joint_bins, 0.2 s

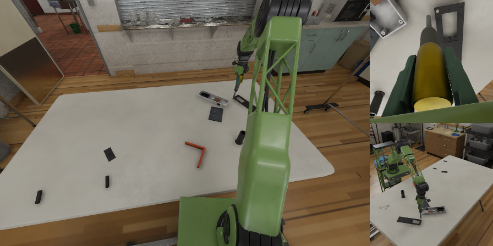R joints 9 47 79 -8 59 -48, 955 -178 170, -10 -9 -99, 68 -73 0, 34. Torso joints 587. Base. Head 2 48. Camera 19 197 747, 67 2 -74, 3 -100 0

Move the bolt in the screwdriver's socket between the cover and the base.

128 127 127 128 130 128 0 128 128 128 128 128 128
